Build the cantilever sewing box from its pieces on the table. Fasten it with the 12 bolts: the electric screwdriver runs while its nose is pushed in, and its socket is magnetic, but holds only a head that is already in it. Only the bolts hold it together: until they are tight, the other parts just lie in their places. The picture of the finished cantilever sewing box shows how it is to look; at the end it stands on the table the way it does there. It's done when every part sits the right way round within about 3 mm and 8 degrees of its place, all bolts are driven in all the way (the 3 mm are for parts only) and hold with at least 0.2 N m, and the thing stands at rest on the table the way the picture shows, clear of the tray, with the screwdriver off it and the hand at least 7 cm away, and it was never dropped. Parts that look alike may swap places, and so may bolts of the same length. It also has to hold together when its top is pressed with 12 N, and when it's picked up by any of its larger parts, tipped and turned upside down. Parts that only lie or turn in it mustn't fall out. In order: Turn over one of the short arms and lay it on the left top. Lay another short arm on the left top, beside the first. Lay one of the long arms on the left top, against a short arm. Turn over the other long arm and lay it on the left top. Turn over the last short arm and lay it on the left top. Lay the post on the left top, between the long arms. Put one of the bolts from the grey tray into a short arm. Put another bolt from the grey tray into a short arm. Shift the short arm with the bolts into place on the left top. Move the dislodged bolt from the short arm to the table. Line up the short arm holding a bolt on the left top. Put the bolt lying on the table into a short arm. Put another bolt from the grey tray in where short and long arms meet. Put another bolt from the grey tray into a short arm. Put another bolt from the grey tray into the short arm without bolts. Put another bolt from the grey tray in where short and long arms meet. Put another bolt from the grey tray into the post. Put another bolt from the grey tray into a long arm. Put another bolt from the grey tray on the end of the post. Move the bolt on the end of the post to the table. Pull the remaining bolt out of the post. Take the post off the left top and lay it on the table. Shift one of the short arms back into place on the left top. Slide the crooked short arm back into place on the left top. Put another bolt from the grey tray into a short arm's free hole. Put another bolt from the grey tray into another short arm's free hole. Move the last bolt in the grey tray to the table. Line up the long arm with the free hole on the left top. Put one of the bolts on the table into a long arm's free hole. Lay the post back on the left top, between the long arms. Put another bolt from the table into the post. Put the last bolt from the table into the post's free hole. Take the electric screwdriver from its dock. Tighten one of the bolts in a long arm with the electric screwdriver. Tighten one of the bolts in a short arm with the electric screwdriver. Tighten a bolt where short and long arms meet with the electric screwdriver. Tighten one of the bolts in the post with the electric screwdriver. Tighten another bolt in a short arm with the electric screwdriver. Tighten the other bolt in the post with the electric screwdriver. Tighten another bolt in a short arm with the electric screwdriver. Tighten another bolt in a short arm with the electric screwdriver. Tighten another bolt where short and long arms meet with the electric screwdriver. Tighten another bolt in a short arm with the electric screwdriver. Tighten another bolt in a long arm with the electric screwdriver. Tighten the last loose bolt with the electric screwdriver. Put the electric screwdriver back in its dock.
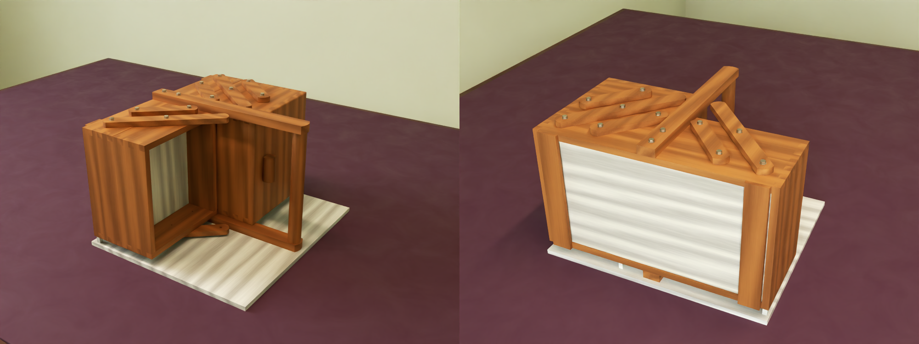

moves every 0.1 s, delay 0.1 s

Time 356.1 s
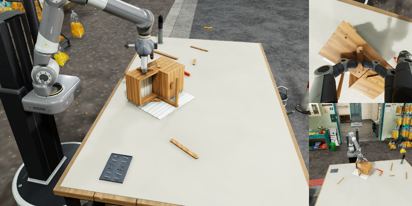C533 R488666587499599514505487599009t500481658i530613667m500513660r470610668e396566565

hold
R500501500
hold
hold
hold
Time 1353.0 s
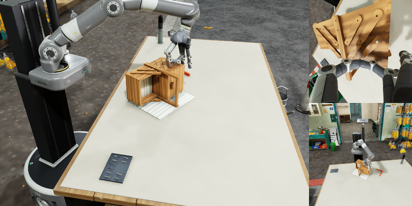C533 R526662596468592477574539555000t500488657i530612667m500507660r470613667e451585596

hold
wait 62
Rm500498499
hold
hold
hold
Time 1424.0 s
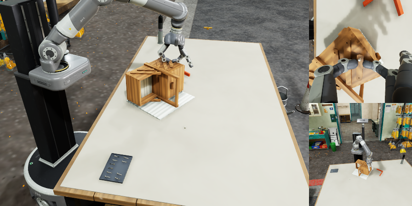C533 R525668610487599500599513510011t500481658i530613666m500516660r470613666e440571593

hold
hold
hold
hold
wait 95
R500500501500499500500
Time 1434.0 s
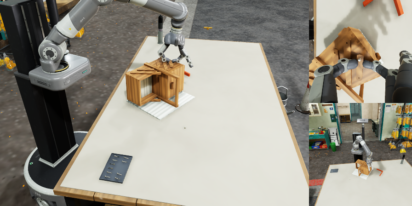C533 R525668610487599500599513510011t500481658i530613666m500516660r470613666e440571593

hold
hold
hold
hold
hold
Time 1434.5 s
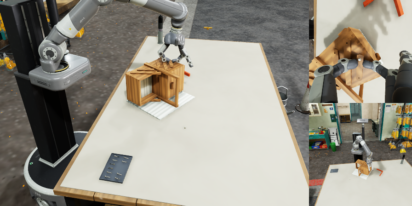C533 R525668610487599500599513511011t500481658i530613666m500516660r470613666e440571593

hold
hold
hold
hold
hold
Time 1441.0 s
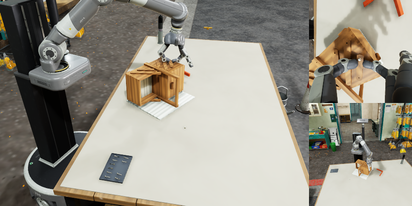C533 R525668610487599500599513511011t500481658i530613666m500516660r470613666e440571593

hold
hold
hold
hold
hold
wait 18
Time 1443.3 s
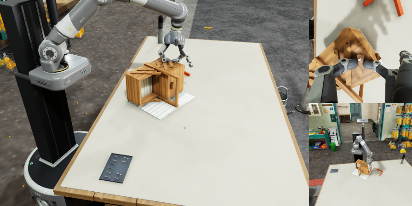C533 R525668610487599500599513511011t500481658i530613666m500516660r470613666e440571593

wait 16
Rt500501500m500499500
Rt500499500m500501500
Rt500498500m500502500
hold
hold
Ri500501499m500501500r500501499
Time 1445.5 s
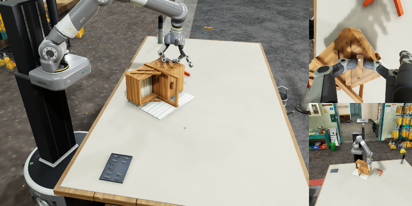C533 R525668610487599500599513511014t500480658i530613666m500517660r470613666e440571593

R500499499
R500498499i500502499r500502499
R500495500i500506496r500506496
R500491500i500507494r500508494
R500488500i500507494r500507494
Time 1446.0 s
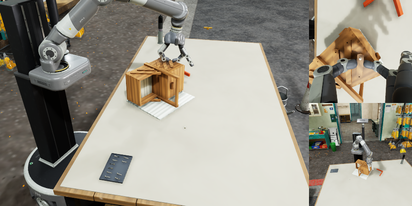C533 R525666610487599500599513511015t500479658i530618663m500518660r470618663e440571593

R500486500
R500489500i500503497r500503497
R500495500i500505496r500504496
Ri500505496
Ri500503497
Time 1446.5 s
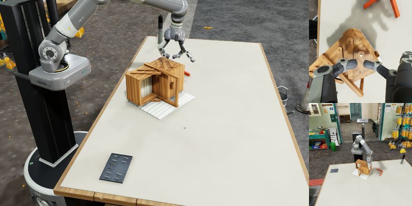C533 R525661610487599500599513511015t500479658i530620661m500518660r470621660e439570593

Ri500504497r500503497
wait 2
Rr500503497
hold
Rr500503497
Rr500503497
Rr500506495
hold
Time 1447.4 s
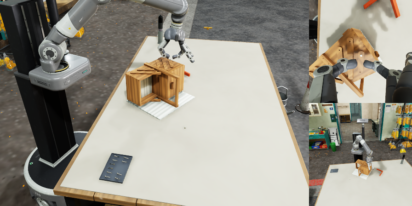C533 R525661610487599500599513511015t500479658i530624657m500518660r470618663e439570593

hold
hold
hold
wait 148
R500499500
R500497500
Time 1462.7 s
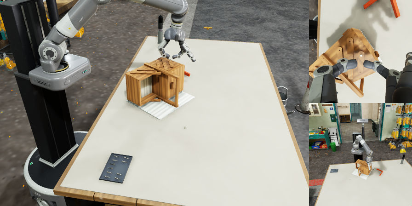C533 R525661610487599500599513511015t500479658i530624657m500518660r470624657e439570593

R500494499
R501491498
R501488496t500504500m500496500
R501487490501500499500t500502499i500499501m500498499
R502487482501501498500i500495504m500498499r500497502
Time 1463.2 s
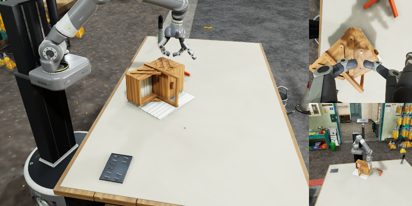C533 R526657609487599500599512511013t500481658i530624657m500517660r470624657e438569593

R504491471502501498500t500501499i500493506m500498499r500496504
R506496462503501498500i500492506r500496504
R508500456503502497500t500501500i500494505r500494505
R508503453503502496500i500495503r500496503
R507505451503502496500t500501500i500497502m500499500r500499501
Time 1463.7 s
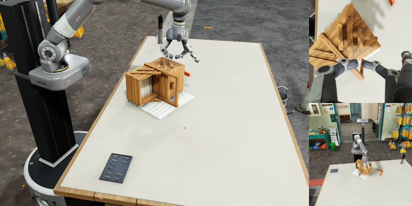C533 R529654589493600505599507509009t500482657i530616664m500514659r470617664e436567585

R507506451504502496500t500501500
R507506451503502496500
R506507453503502496500t500501500m500499500r500502498
R506511456503502496500t500501500
R506516458503502496500t500501500
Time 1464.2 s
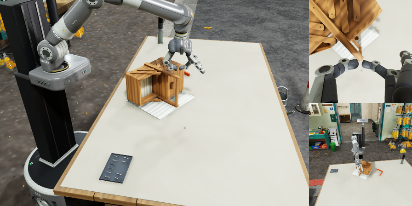C533 R532658562500599511600499505007t500483657i530613665m500513659r470617663e436569572

R505524463502502497500t500501500m500499500r500498502
R505530466502501497500t500501500r500496503
R505535468502501497500r500497502
R504537469502502497500i500510492m500501501r500508493
R503538471501502497500
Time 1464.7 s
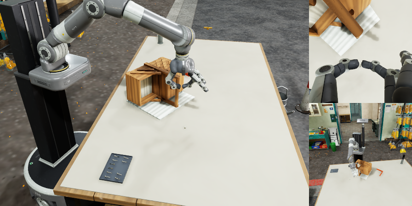C533 R535673542505599516600494502005t500484657i530613665m500512659r470614666e440576560

R503539472501501497500
R504540471502501497500i500505496
R504539470502502497500
R504536472501502497500r500501499
R505533475501501497500
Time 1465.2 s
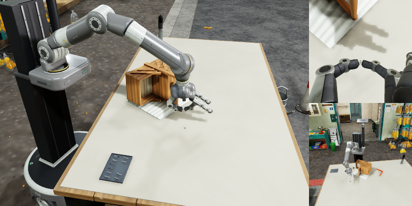C533 R537695526510598519599490499006t500484657i530625657m500513660r470624658e444589549

R504529481501501498500
R502524486
R502515493
R501508497500500499500
R500503499
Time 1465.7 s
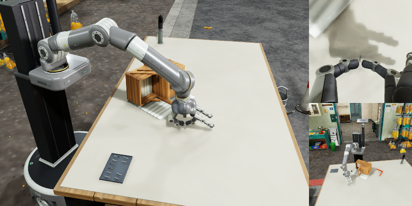C533 R539708518512597521599488498006t500484657i530625656m500513660r470625657e448601542

hold
hold
R500500500
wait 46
R500502498
R499504497
R499505497
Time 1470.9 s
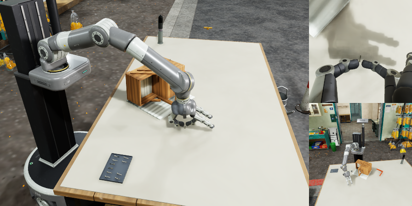C533 R539709518513597521599487498006t500484657i530625656m500513660r470625657e448602541

R500504499
R500504500
R500503500
R500503500
R500503500
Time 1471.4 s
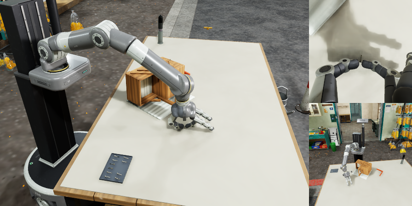C533 R539711517513597521599487498006t500484657i530625656m500513660r470625657e448603541

R500503500
R500502500
R500500500t500500501
hold
hold
R500500500
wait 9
Rt500499501
hold
hold
hold
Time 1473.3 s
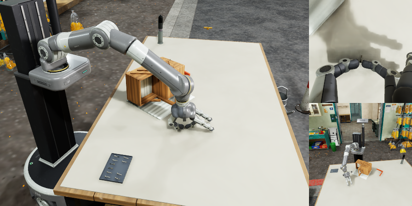C533 R539712517513597521599487498006t500484658i530625656m500513660r470625657e448604541

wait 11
R499500501
R498500501t500503500m500497500
R498500501t500505500m500495500
hold
Rt500504500m500495500
Rt500500499i500499501m500499499
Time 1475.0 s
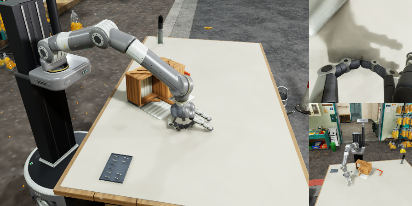C533 R538712517513597521599487498000t500487658i530625656m500510660r470625657e448603541

Rt500501498i500495505m500496497r500494505
Ri500493506r500493506
Rt500503498i500493506m500495498r500493506
Ri500493506r500492506
R500499500i500492506r500492506
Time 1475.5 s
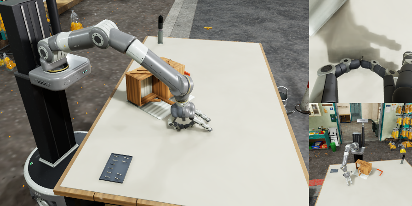C533 R538712518513597521599487498000t500487658i530619662m500510660r470619662e448603541

R500497500r500492506
R500495500i500498502r500492505
R500493500i500498501r500495503
R500490500i500498501
R500489500i500498501r500498501
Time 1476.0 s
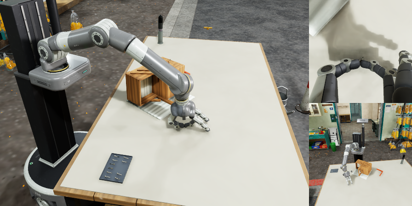C533 R538710518513597521599487498000t500487658i530612667m500509660r470607670e447602541

R499489500i500497502
R500490500i500496502
R500494500
hold
Ri500499501
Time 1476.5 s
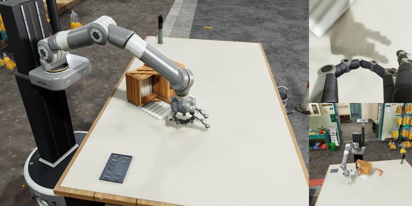C533 R538705518513597521599487498000t500487658i530606670m500508660r470605671e446599542

hold
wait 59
Ri500501499m500498499r500501499
R500498500t500502499i500502498r500502499
R500495501i500503498r500503498
R499491504500500501500i500504498r500504498
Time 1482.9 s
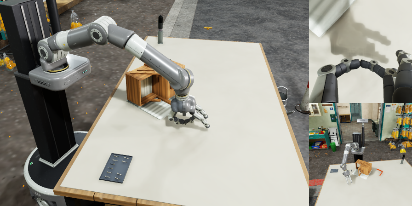C533 R538704518513597521599487498000t500487658i530606670m500508660r470607670e446599542

R498484509499500502500i500504498r500503498
R498475515499500503500r500503498
R496467521499499504500i500502499
R495462526498499505500r500502499
R495460528498500506500i500501499
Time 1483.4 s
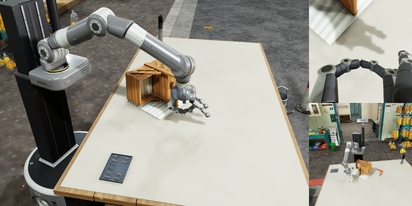C533 R537691525508598519600492498000t500487658i530612668m500508660r470611668e445592547

R496460530498500507500i500503497r500501499
R498460531498500507500
R497459533498499506500i500501499
R496459533498499506500
R495460533498500507500r500501500
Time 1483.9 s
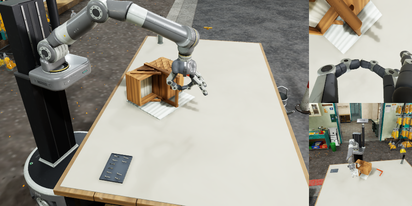C533 R535669542498599515600502499000t500487658i530614665m500508660r470612667e443581560

R496464536498500508500
R496470539497500508500
R495476542497500509500
R493481545497500509500
R493487547497500510500
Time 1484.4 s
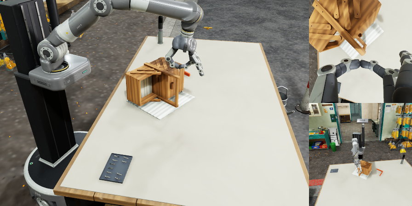C533 R532652564484598510599516498000t500487658i530613666m500508660r470613666e445578572

R493491548497500510500
R494496547497501510500
R494499545497501510500
R494507537498500508500
R495515528499500506500
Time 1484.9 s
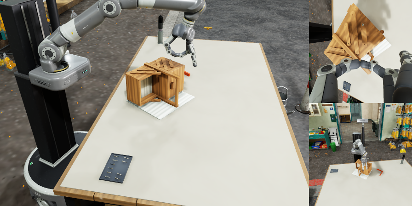C533 R528648589468595504594533496000t500487658i530613666m500508660r470613667e451584586

R496521516499500504500
R499524508
R500519503
R500512501
R500506500
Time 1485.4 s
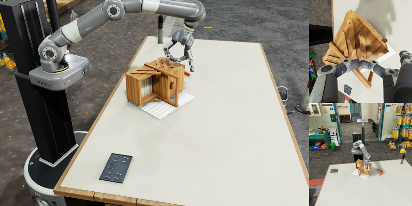C533 R527659596463593503593537495000t500487658i530613666m500508660r470613667e453588590

hold
hold
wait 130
R500501500
R499503500
R499505500
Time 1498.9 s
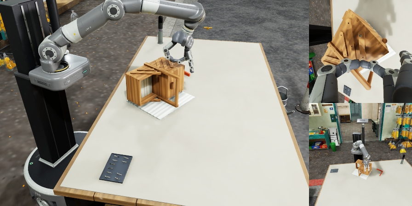C533 R527660596463593503593537495000t500487658i530613666m500508660r470613667e453588590

hold
hold
hold
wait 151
R500501500
R500503500
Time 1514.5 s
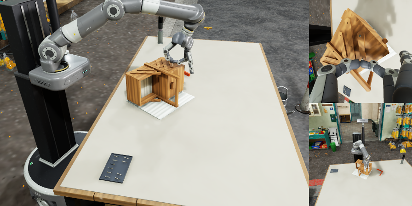C533 R527662596463593503593537495000t500487658i530613666m500508660r470613667e453588590

R500504500
hold
hold
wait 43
R499502500
R499503500
